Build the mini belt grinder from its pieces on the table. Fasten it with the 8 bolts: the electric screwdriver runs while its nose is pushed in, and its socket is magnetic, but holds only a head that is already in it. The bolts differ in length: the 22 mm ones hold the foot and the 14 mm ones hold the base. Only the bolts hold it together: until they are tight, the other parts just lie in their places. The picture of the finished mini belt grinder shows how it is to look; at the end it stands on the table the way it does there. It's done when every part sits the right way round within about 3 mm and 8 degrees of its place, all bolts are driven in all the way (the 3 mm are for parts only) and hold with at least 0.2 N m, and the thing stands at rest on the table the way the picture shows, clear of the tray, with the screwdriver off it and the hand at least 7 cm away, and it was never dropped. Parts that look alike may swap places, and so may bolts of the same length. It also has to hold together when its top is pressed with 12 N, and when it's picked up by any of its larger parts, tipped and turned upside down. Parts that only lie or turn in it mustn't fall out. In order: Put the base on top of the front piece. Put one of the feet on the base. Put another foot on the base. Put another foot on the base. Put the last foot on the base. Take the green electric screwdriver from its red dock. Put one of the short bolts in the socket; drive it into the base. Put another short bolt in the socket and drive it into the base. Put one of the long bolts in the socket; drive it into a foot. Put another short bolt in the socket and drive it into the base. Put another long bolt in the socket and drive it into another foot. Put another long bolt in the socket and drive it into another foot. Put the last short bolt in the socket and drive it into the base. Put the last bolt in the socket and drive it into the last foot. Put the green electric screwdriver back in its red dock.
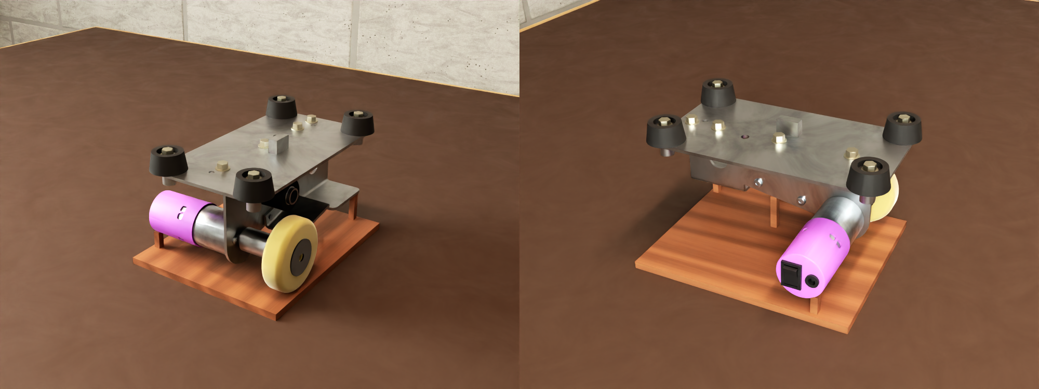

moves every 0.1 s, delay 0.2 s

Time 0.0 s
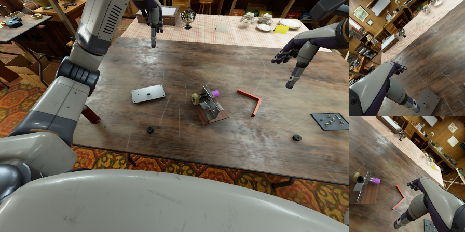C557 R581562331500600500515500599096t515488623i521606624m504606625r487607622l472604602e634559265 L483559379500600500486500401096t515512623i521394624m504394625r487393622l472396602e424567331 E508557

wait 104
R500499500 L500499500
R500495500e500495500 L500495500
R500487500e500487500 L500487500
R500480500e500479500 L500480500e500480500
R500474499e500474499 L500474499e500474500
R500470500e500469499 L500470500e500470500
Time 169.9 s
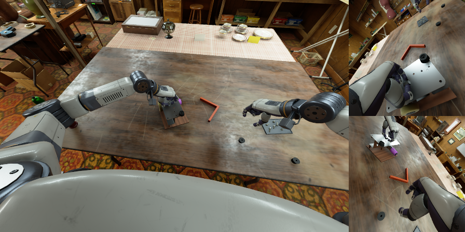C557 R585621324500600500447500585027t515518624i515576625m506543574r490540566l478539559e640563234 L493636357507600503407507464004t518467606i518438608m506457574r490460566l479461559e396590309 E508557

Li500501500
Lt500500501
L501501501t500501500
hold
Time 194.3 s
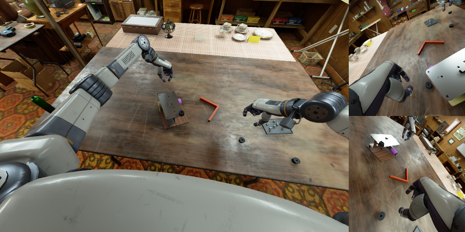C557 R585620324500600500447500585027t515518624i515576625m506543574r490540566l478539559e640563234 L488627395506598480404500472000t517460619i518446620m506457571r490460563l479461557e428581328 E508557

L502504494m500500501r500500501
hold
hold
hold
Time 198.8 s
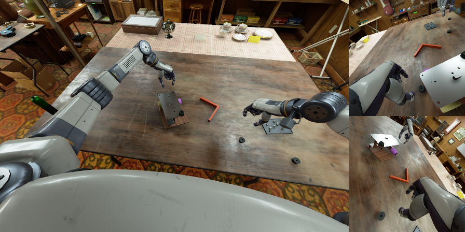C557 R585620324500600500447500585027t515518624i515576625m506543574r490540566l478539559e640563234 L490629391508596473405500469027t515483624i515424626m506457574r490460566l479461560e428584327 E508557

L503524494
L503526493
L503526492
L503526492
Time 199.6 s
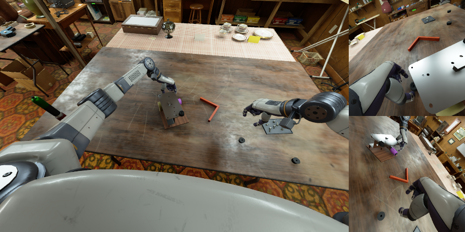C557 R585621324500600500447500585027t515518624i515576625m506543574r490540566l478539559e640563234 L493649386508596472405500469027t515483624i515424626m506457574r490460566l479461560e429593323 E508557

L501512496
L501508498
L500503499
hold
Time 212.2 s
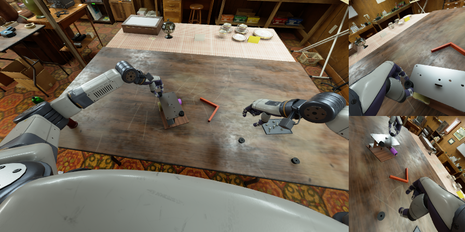C557 R585621324500600500447500585027t515518624i515576625m506543574r490540566l478539559e640563234 L479630374525596485450500414011t515472624i516436624m506455563r489457556l478458551e391590306 E508557

hold
hold
L500501500t501487496i502511497
Lt501488497
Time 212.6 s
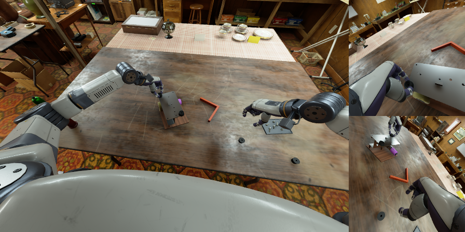C557 R585621324500600500447500585027t515518624i515576625m506543574r490540566l478539559e640563234 L478631373525596485450500414007t516469623i516439623m506455563r489457556l478458551e392590305 E508557

Lt500494499i500505499
Lt500501500i500500499
Lt500502500i500498500
hold
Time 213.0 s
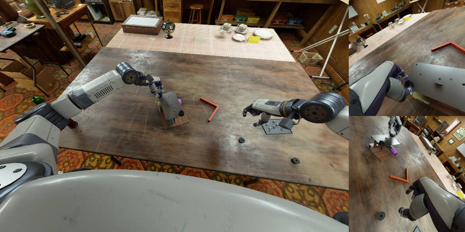C557 R585621324500600500447500585027t515518624i515576625m506543574r490540566l478539559e640563234 L478631373525596485450500414007t516469623i516439624m506455563r489457556l478458551e392590305 E508557

L500500501
hold
Lt500503500i499497500
Li499498500
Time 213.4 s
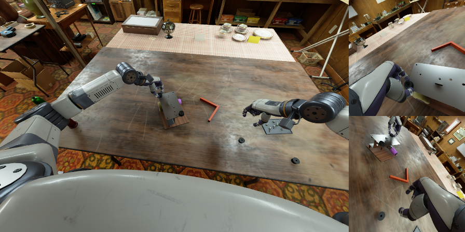C557 R585621324500600500447500585027t515518624i515576625m506543574r490540566l478539559e640563234 L478631374525596485450500414010t516471623i516437624m506455563r489457556l478458551e392590305 E508557

Lt500503500
Lt500502500i500498500m500501503r500501503l500501502
Lt500503501i500496501m500501506r500502506l500501504
Li500495501m500500507r501503507l500501504
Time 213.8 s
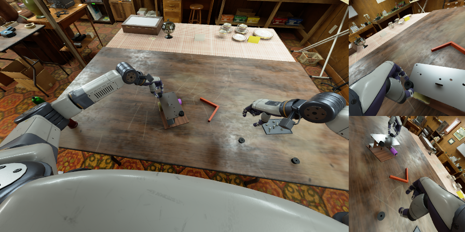C557 R585621324500600500447500585027t515518624i515576625m506543574r490540566l478539559e640563234 L478631374525596485450500414014t515474623i515435624m506455563r489457556l478458551e392590305 E508557

L500499500t500505501i500493501m500500506r501501506l501501505
L500497500t500504500m500500502r500500504l501501504
L500496500m500501504r500500503l501501504
hold
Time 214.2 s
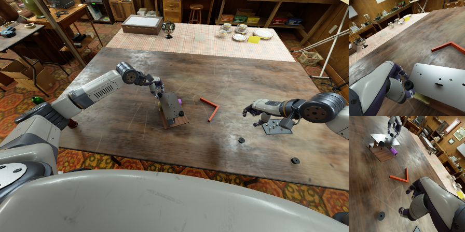C557 R585621324500600500447500585027t515518624i515576625m506543574r490540566l478539559e640563234 L479631374525596485450500414021t515478624i516428625m506456570r490460564l478460556e392590305 E508557

Lt500501500m500500503r500500501
Ll500500501
hold
hold
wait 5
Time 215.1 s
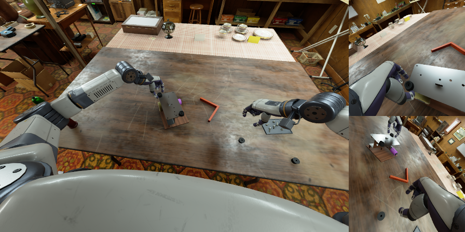C557 R585621324500600500447500585027t515518624i515576625m506543574r490540566l478539559e640563234 L479630374525596485450500414024t515481624i516426625m506456574r490460566l479461560e392590305 E508557

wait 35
L500498500
L500493500
L500487500
L500484500
L501482500501500502500t500501500i500498500
L502480499504500508500
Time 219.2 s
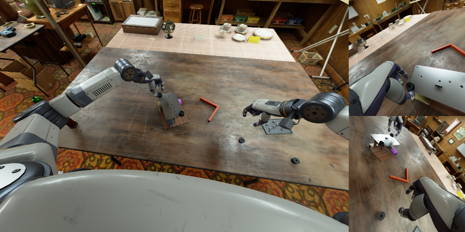C557 R585621324500600500447500585027t515518624i515576625m506543574r490540566l478539559e640563234 L479627374525596486450500414024t515481624i516426625m506456574r490460566l479461560e391589306 E508557

L501478498507500512500t500502500
L496479495508500514500i499499500
L490481493508500514500
L483484491506500511500
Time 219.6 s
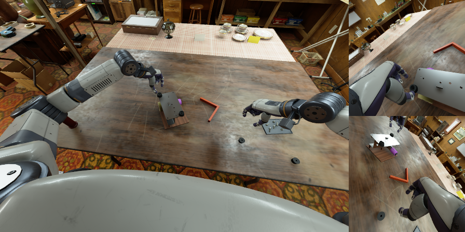C557 R585621324500600500447500585027t515518624i515576625m506543574r490540566l478539559e640563234 L478619373514599492450500413026t515482624i516425625m506456574r490460566l479461560e392586308 E508557

L483488491504500507500
L489494494
hold
hold
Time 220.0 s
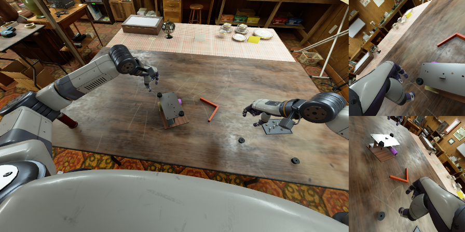C557 R585621324500600500447500585027t515518624i515576625m506543574r490540566l478539559e640563234 L472613370500600500450500413027t515483624i515424625m506456574r490460566l479461560e389581308 E508557

L501500501500500501500
hold
L500500500
hold
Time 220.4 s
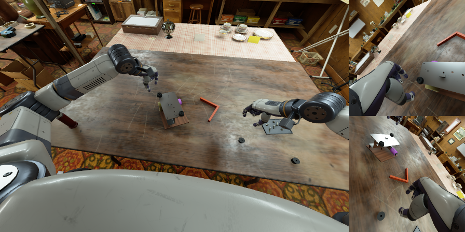C557 R585621324500600500447500585027t515518624i515576625m506543574r490540566l478539559e640563234 L471612370500600500450500413027t515483624i515424625m506456574r490460566l479461560e388581308 E508557

B500501497
B500505488
B500510474
B500516460
B499520448
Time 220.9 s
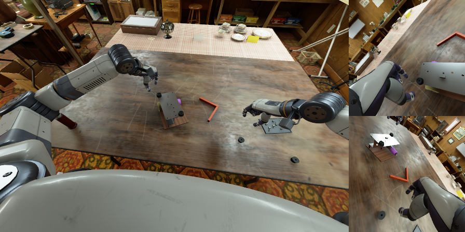C557 R585621324500600500447500585027t515518624i515576625m506543574r490540566l478539559e639563234 L471613370499600500450500413027t515483624i515424625m506456574r490460566l479461560e388581308 E508557

B498524438
B497527433
B495529428
B494528428
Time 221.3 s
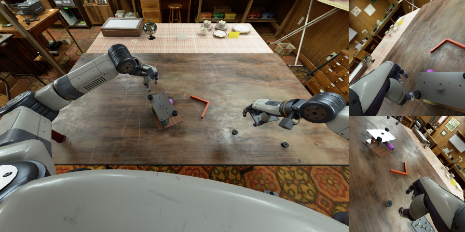C557 R585621324500600500447500585027t515518624i515576625m506543574r490540566l478539559e640563234 L471613370499600500450500413027t515483624i515424625m506456574r490460566l479461560e389581308 E508557

B493526431
B492523437
B492520446
B493515457
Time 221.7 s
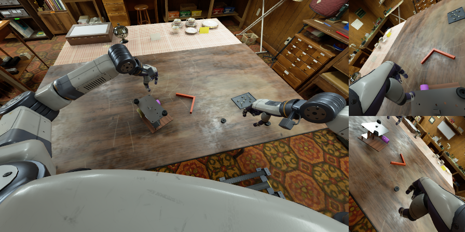C557 R585621324500600500447500585027t515518624i515576625m506543574r490540566l478539559e640563234 L472613370499600500450500413027t515483624i515424625m506456574r490460566l479461560e389581308 E508557

B494510469
B497505483
hold
hold
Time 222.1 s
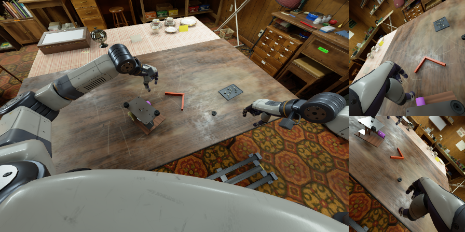C557 R585621324500600500447500585027t515518624i515576625m506543574r490540566l478539559e640563234 L472613370499600500450500413027t515483624i515424625m506456574r490460566l479461560e389581308 E508557

hold
hold
hold
hold
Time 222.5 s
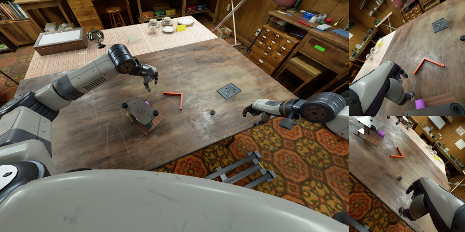C557 R585621324500600500447500585027t515518624i515576625m506543574r490540566l478539559e640563233 L471613370499600500450500413027t515483624i515424625m506456574r490460566l479461560e389581308 E508557

hold
hold
hold
hold
hold
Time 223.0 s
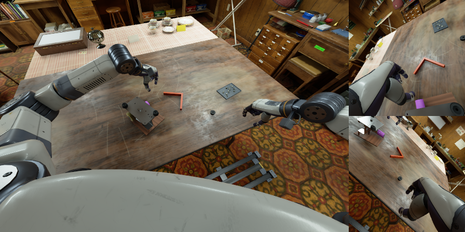C557 R585621324500600500447500585027t515518624i515576625m506543574r490540566l478539559e640563234 L471613370499600500450500413027t515483624i515424625m506456574r490460566l479461560e389581308 E508557

E509498
E532494
E562488
E582484
E583483
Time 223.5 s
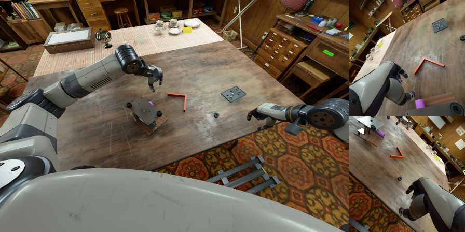C556 R591621318500600500453500588027t515518624i515576625m506543574r490540566l478539559e639563223 L481613372499600500444500417027t515483624i515424625m506456574r490460566l479461560e394581316 E512556

E561488
hold
hold
hold
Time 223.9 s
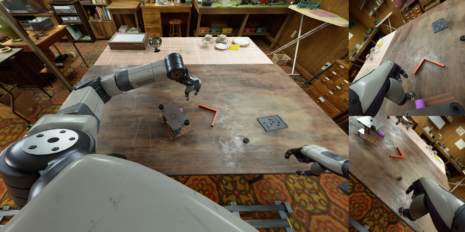C553 R612622284500600500484500599027t515518624i515576625m506543574r490540566l478539559e628564179 L525614369500600501421500439027t515483624i515424625m506456574r490460566l479461560e425582344 E531553

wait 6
R500500501
R499502507500499500500
R498505515500497500500
R496508524500495500500
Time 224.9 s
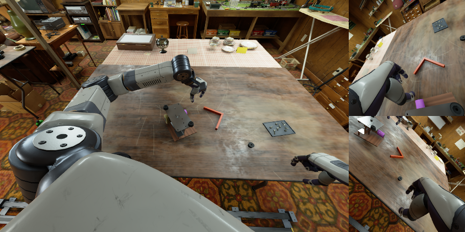C553 R613622280500600500486500599027t515518624i515576625m506543574r490540566l478539559e627565175 L529614369500600501419500442027t515483624i515424625m506456574r490460566l479461560e428582346 E532552

R495511531500495500500
R493513537500494500500
R493513541500493500500
R492514543500492500500
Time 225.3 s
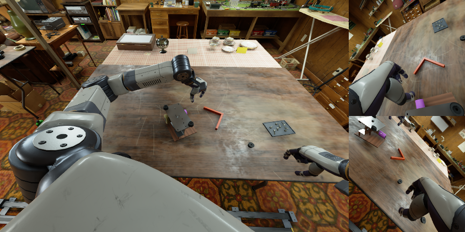C552 R612625289500600500481500598027t515518624i515576625m506543574r490540566l478539559e628572185 L529614369500600501419500442027t515483624i515424625m506456574r490460566l479461560e428582346 E532552

R492516542500492499500
R492518539501493499500
R493521536501494500500
R495522531500496500500
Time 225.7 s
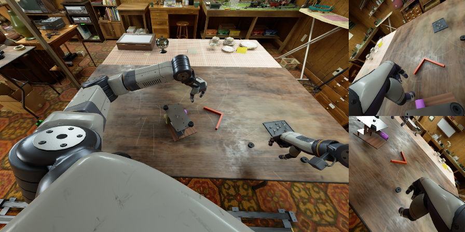C553 R609631306500600499470501596027t515518624i515576625m506543574r490540566l478539559e629583203 L529614369500600501419500442027t515483624i515424625m506456574r490460566l479461560e428582346 E532552

R496522526500497500500
R497519520501497499500
R497517516
R498513512500499500500
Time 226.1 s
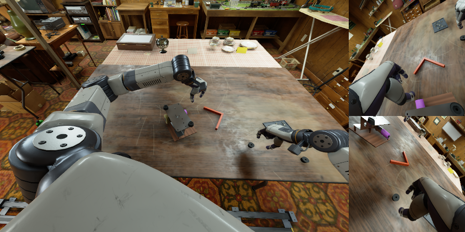C553 R607640319500600499464501593027t515518624i515576625m506543574r490540566l478539559e626590217 L529614369500600501419500442027t515483624i515424625m506456574r490460566l479461560e428582346 E532552

R498510509500499500500
R499505505
hold
R500500500
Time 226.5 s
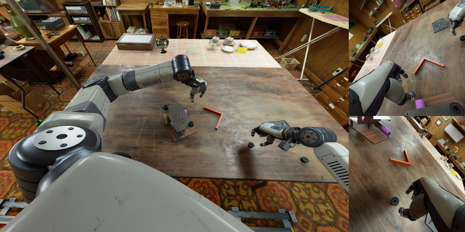C553 R606646325500600500461500592027t515518624i515576625m506543574r490540566l478539559e623594222 L529614369500600501419500442027t515483624i515424625m506456574r490460566l479461560e428582346 E532552

hold
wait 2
R499501499
R497506497
R495512494
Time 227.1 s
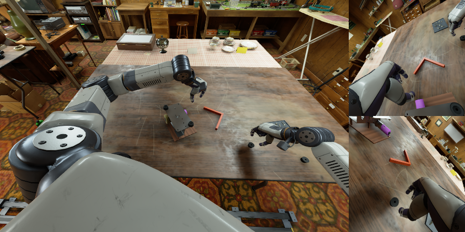C553 R606646326500600500461500592027t515518624i515576625m506543574r490540566l478539559e623594223 L529614369500600500419500442027t515483624i515424625m506456574r490460566l479461560e428582346 E532552

R494515493
R495516493
R496516496e499503497
R498515498
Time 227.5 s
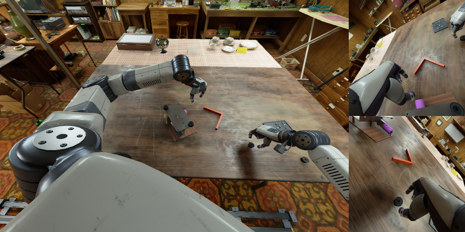C553 R604650324500600500461500592027t515518624i515576625m506543574r490540566l478539559e623595221 L529614369500600501419500442027t515483624i515424625m506456574r490460566l479461560e428582346 E532552

R500510500
R500508500
hold
hold
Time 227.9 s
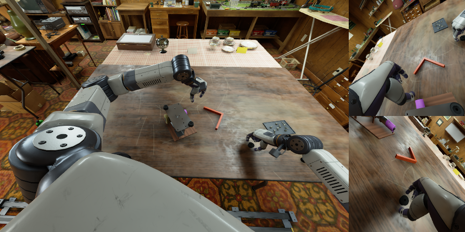C553 R603656322500600500461500592027t515518624i515576625m506543574r490540566l478539559e622597220 L529614369500600501419500442027t515483624i515424625m506456574r490460566l479461560e428582346 E532552

R500501500t500502500i500499500
Rt501505500i501496500
Rt501512498i501490499m500500497r500500498l500500498
Rt502518496i502484497r500500497l501500497
Rt501517497i501485497m500500497
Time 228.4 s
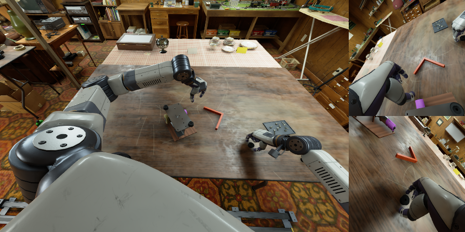C552 R603656323500600500461500592026t515518625i515575625m506543574r490540566l478539559e622597221 L529614369500600501419500442027t515483624i515424625m506456574r490460566l479461560e428582346 E532552

Rt500513497i501488497m500500497r500500497l501501497
Ri501487497m500500497r500500497
Rt501512497i502486497m500500497l500500498
Rt502513497m500500497r500500497l500500498
